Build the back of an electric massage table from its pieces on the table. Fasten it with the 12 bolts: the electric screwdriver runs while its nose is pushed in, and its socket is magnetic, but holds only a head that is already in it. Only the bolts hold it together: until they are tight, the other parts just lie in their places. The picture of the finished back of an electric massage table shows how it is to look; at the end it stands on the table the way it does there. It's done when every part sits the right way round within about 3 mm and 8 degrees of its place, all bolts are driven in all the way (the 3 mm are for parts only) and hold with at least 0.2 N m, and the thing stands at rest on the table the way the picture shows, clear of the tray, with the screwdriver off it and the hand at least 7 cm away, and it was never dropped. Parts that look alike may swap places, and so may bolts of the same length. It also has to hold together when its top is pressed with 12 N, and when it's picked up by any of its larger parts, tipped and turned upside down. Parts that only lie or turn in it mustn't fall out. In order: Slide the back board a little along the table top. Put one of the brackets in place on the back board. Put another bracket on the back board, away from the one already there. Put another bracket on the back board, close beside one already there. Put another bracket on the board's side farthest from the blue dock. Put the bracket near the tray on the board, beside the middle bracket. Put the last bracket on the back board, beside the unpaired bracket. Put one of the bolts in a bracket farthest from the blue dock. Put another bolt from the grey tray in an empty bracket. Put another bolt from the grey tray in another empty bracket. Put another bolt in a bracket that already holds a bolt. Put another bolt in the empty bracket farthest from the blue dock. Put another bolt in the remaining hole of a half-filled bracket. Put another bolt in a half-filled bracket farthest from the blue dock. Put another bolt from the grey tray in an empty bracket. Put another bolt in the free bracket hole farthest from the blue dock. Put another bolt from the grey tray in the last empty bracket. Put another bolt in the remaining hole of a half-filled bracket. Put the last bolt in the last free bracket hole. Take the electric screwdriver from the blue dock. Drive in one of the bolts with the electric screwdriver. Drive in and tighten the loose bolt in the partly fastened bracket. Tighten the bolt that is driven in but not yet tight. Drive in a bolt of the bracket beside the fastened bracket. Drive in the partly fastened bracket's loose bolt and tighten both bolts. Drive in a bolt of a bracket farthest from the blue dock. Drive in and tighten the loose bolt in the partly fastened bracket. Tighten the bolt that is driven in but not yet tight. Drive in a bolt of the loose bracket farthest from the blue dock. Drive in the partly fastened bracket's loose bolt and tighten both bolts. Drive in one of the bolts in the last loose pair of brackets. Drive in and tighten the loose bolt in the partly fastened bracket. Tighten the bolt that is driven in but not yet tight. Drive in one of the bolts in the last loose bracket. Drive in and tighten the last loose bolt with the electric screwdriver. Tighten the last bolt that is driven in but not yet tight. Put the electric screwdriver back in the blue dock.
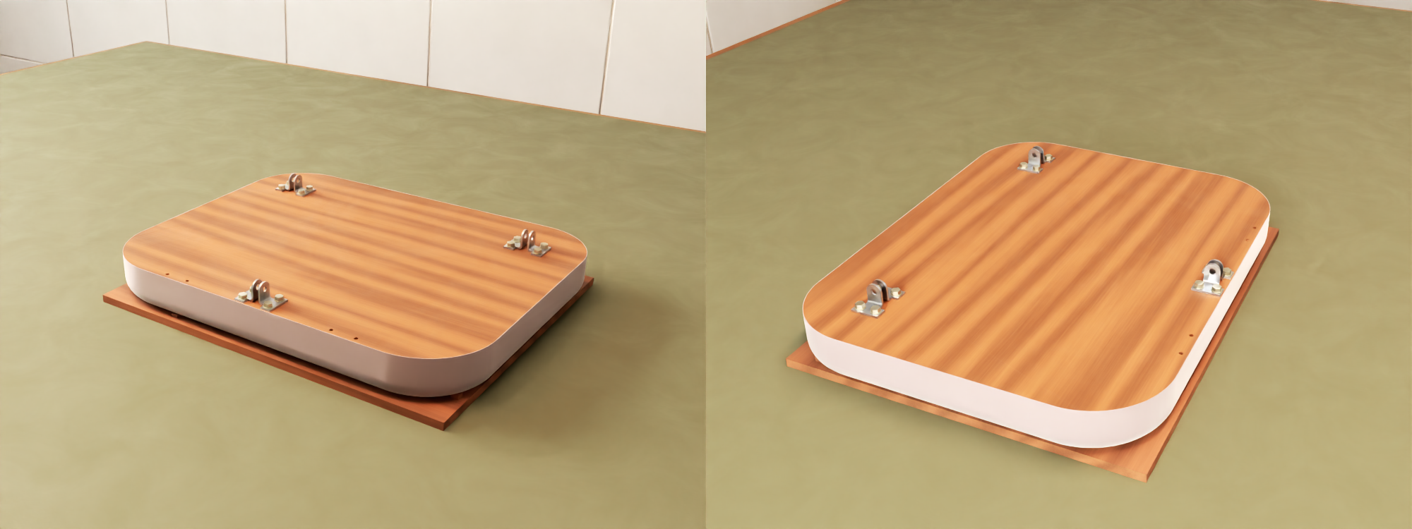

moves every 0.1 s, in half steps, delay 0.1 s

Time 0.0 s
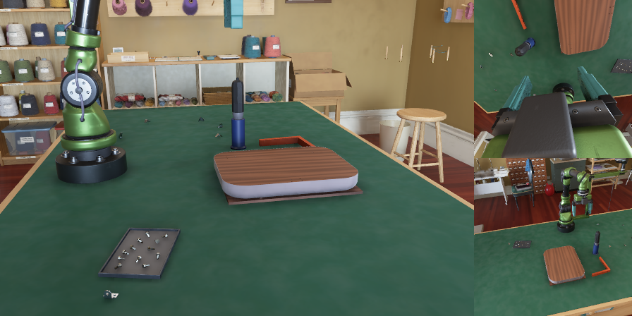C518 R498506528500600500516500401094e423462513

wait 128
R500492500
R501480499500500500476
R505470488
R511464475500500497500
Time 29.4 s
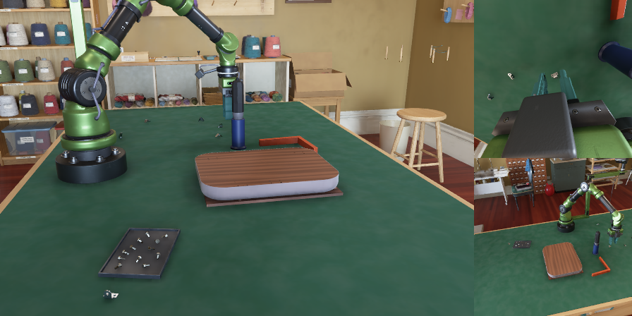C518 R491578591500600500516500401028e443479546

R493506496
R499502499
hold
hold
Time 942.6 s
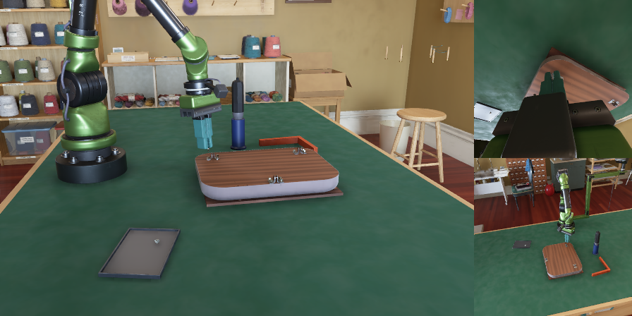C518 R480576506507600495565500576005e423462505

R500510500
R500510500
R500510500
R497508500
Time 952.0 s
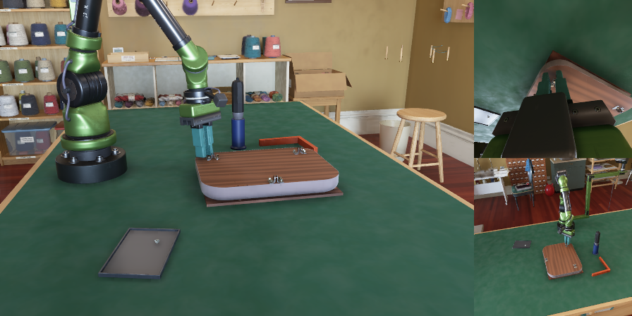C518 R479581506507600494565500576014e427463503

hold
hold
hold
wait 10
R500492500
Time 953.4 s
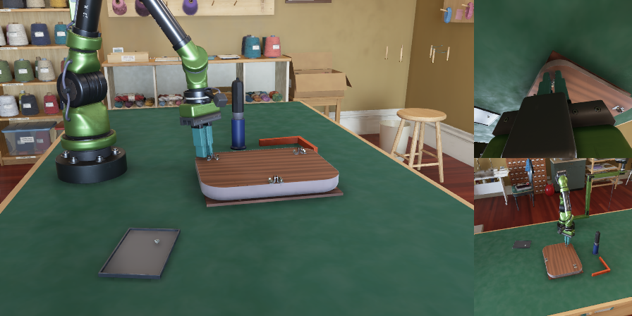C518 R479581506507600494565500576011e427463503

R500482500500500500497
R497474497500510500509
R491468495501522501500
R485470492501540501500
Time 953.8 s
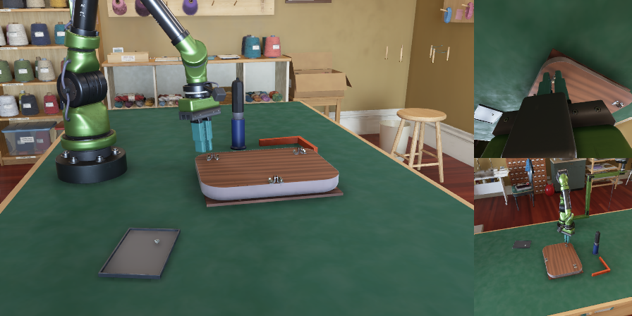C518 R478576505506600494570500571011e422462505

R481478491501558501500
R479484487501568501500
R481486483504572501500
R482488478504574501500
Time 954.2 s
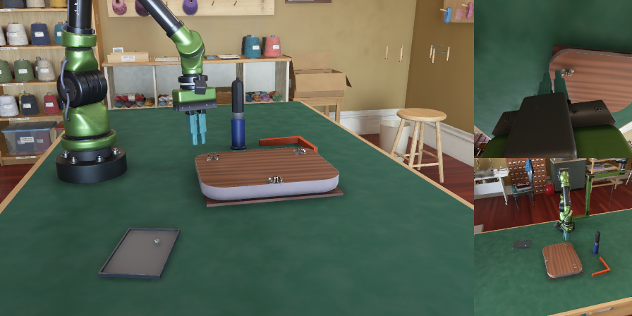C518 R474572503502600494595500531010e416461508

R483490474504574501500
R483490471504572501500
R483490471506572500500
R483492468507572498500
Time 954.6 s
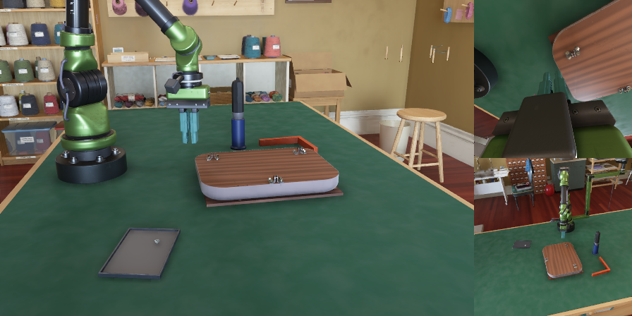C518 R471569497500600497597500477010e413460509

R484494464506574497500
R487496464506574497500
R490496464506572497500
R489496461504572496500
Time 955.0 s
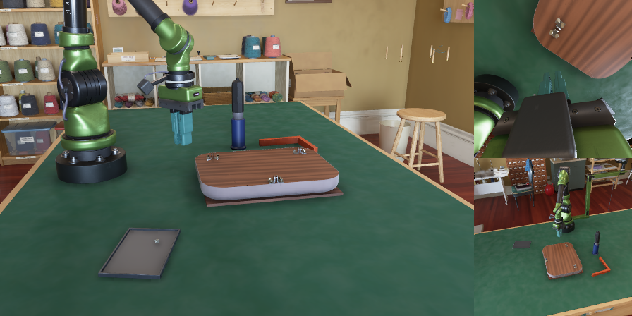C518 R467568489502600502571500430010e411460509

R488498460504572496500
R486498458501574496500
R485496457501574496500
R488496454501572496500
